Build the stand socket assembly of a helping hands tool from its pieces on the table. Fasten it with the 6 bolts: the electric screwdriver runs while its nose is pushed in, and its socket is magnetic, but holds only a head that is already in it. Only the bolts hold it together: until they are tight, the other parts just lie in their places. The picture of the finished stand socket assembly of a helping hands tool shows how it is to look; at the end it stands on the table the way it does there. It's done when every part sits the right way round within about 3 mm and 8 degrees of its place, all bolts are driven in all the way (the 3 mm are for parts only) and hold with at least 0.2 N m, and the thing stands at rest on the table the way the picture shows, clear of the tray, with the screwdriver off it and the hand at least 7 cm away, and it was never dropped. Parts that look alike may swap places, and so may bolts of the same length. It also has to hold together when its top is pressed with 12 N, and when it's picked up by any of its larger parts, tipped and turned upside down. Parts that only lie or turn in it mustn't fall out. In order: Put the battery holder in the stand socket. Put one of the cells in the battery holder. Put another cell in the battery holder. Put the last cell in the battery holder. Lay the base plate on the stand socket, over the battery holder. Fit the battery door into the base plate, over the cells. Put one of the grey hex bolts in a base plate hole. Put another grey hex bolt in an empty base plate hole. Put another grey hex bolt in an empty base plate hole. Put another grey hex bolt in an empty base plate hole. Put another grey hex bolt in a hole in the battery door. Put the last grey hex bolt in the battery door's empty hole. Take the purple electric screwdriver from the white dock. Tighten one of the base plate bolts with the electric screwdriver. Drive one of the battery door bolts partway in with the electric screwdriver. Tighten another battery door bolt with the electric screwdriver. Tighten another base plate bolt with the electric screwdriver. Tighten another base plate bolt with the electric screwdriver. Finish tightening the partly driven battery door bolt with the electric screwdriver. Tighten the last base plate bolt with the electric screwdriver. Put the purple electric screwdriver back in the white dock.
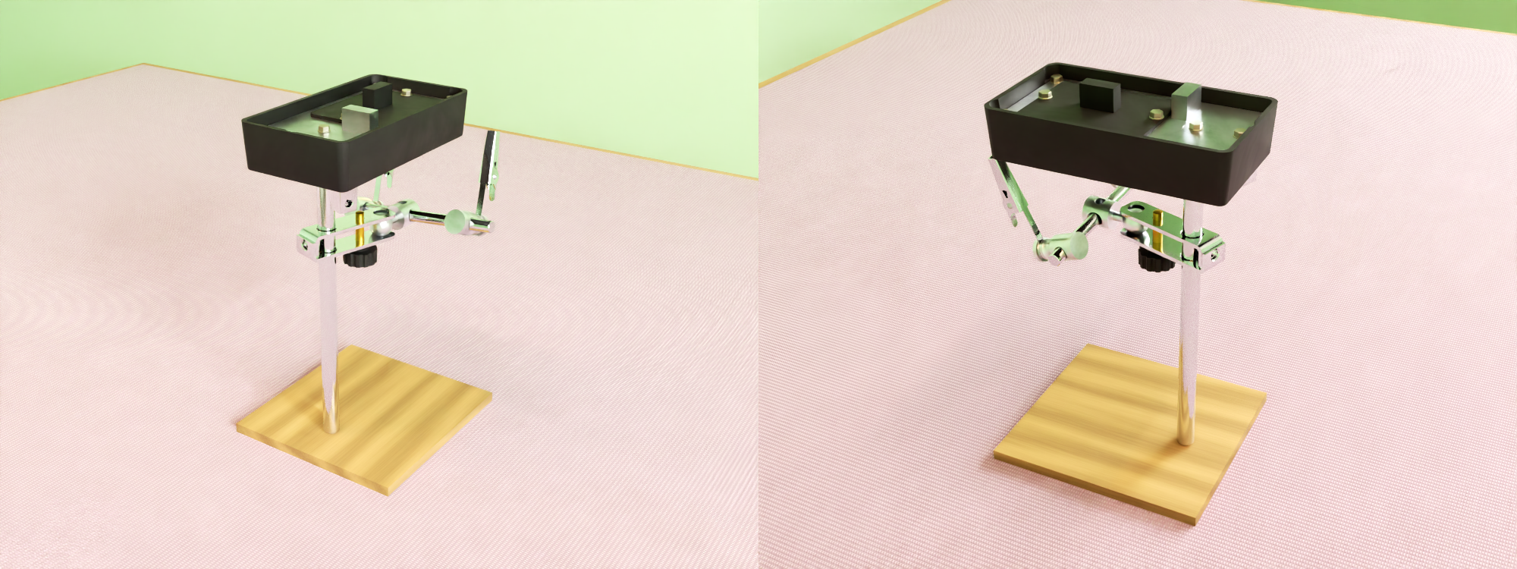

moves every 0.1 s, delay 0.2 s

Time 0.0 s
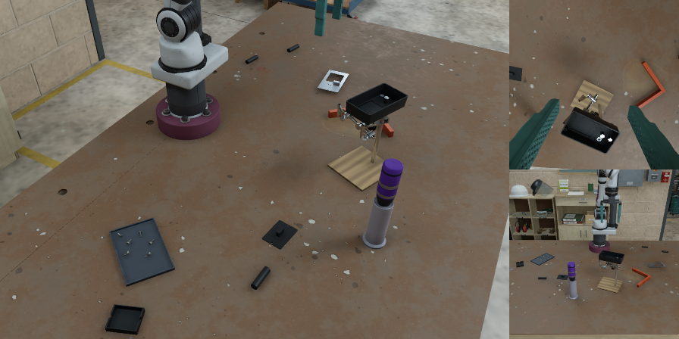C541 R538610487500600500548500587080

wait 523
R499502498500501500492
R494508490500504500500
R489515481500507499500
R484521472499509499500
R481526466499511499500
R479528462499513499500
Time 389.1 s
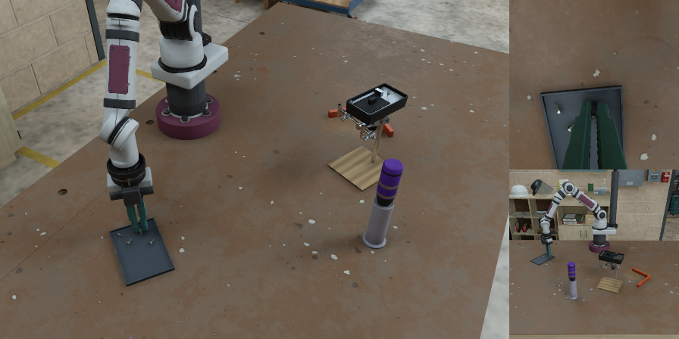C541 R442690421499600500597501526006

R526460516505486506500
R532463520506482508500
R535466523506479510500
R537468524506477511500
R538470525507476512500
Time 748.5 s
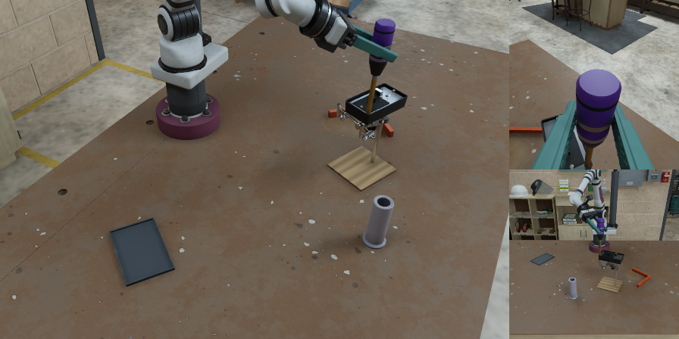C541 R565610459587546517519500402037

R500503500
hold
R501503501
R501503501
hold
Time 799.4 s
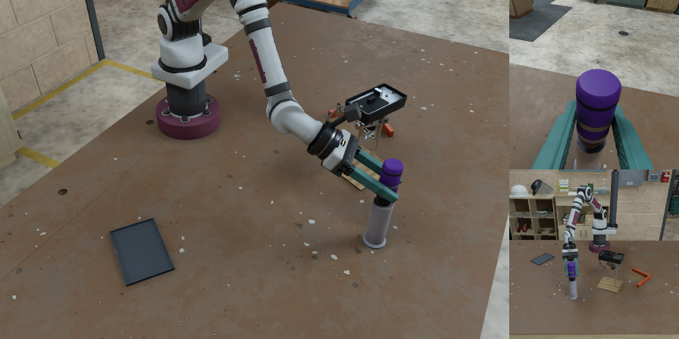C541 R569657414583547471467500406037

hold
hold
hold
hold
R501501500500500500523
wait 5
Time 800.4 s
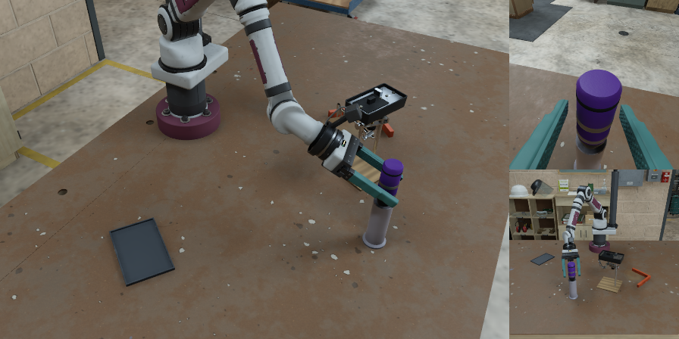C541 R569658414583547471467500406060

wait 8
R498493501
R494483502
R491473502
R490468503
R490468504
R491472503
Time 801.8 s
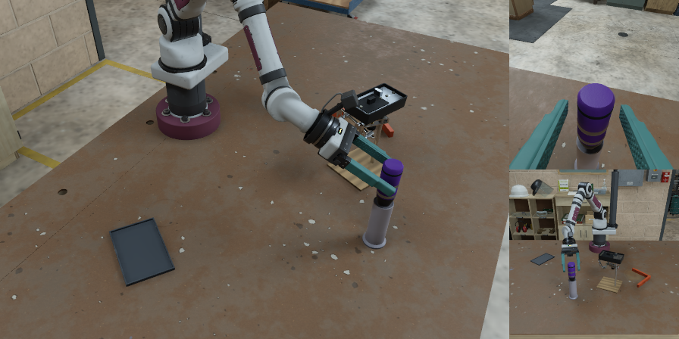C541 R566648415583547471467500406060

R493477503
R495482502
R497489502
R499495501
hold
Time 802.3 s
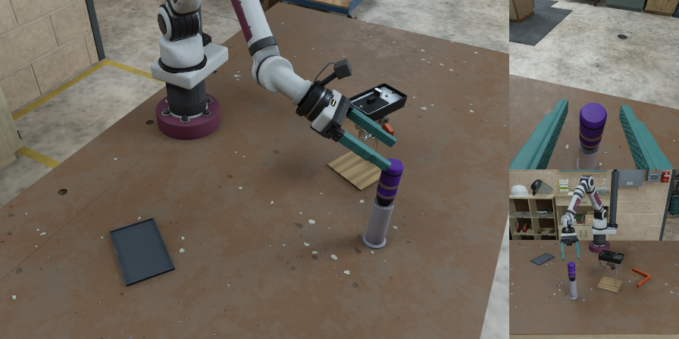C541 R562637417583547471467500406060

hold
hold
hold
hold
hold
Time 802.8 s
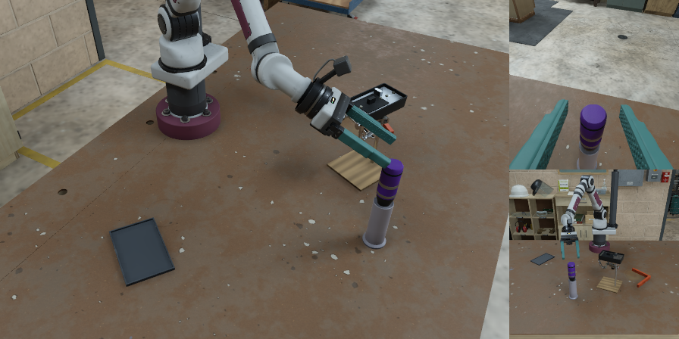C541 R562636417583547471467500406060

hold
hold
hold
hold
hold
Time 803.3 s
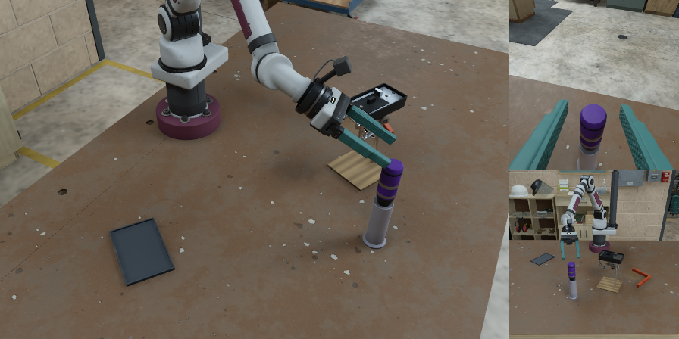C541 R562636417583547471467500406060

done
